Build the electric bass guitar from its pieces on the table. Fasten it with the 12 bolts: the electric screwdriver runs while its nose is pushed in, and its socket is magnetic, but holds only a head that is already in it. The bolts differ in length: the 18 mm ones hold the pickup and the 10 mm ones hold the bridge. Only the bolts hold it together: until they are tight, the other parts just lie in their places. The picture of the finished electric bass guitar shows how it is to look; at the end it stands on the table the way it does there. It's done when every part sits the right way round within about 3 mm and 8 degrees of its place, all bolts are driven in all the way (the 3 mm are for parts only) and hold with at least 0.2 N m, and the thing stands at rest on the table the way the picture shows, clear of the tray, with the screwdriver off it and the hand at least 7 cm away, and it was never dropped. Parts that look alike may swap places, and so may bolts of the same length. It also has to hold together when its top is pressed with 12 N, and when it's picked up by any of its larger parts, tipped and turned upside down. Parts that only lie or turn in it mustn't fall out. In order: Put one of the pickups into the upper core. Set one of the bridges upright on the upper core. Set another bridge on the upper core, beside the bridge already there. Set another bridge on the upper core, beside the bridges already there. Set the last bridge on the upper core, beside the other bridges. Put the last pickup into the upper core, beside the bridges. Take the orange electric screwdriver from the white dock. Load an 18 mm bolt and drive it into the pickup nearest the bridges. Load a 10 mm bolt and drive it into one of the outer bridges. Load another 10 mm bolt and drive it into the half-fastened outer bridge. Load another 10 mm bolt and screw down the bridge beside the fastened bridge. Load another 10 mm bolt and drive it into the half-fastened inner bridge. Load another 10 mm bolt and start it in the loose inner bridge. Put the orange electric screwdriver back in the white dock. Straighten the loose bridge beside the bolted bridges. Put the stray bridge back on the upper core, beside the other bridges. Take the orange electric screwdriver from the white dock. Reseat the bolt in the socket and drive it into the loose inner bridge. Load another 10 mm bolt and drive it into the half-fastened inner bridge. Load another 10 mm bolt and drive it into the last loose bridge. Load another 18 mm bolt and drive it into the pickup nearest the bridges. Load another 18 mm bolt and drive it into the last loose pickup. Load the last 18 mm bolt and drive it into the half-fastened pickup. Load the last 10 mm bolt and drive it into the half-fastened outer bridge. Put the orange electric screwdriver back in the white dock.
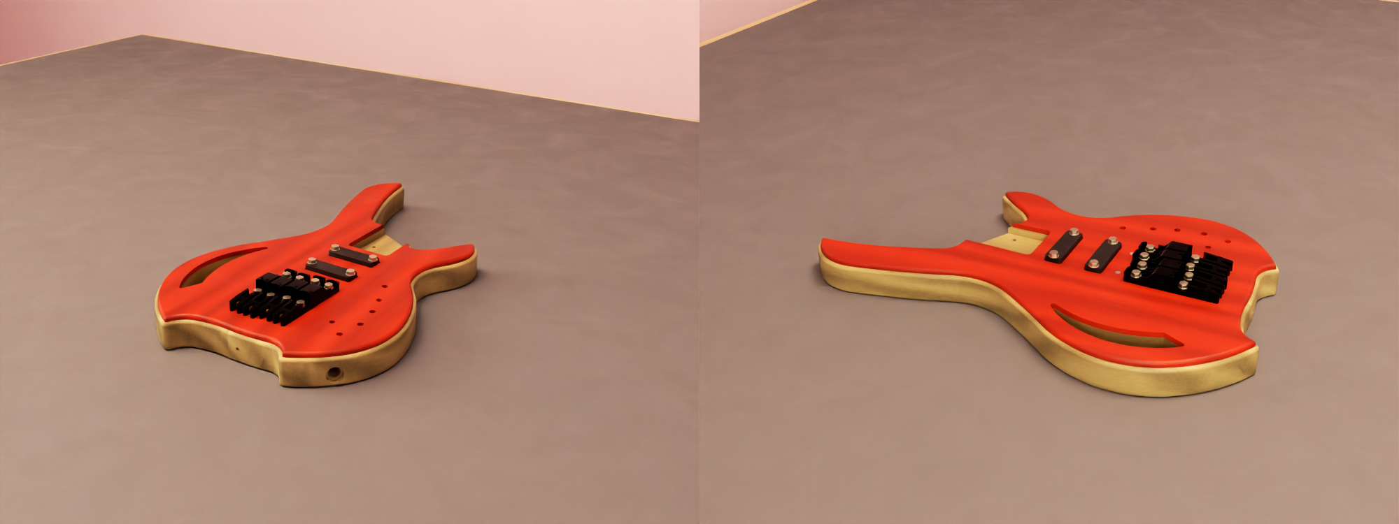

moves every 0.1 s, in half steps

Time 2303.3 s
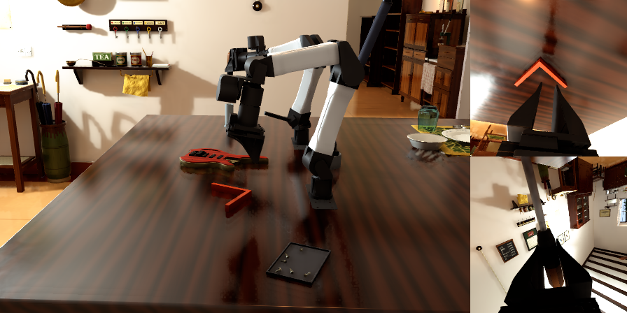C517 R493565795429513569431505428028 L518603561485599499507500400024

R458480405505466503500 L455512537458590500500
R452488379505458503500 L449512550456602501500
R449494363505454503500 L445510559454608500500
R447496356505452506500 L443508565453610501500
R446494353507450507500 L441506568453612501500
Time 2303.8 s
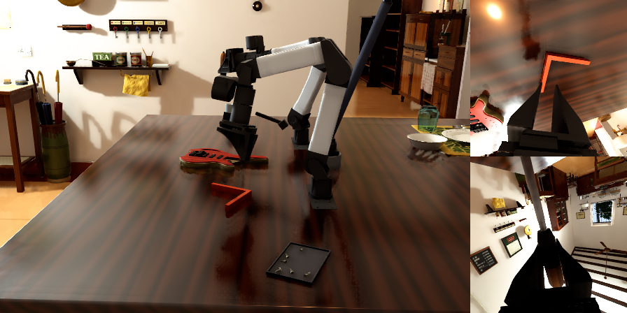C517 R485565773414513550450505413028 L511606573483598487448480417024

R448492354508452510500 L442506574451612500500
R450488354506452512500 L440506580451614500500
R453484350505452513500 L441504585448614501500
R454482352504454515500 L439502592447614502500
R456482350504454515500 L438502596447614502500
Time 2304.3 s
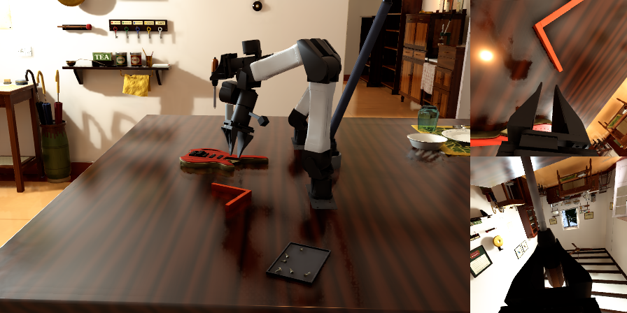C517 R476570744403514521479504402028 L503609590472593477409467476024

R458484349501454516500 L439500602446612504500
R461484349501454516500 L442498605445612506500
R464480348500454517500 L445498615442612506500
R465474347499452519500 L449500623441614508500
R469470345499452519500 L453502628440612509500
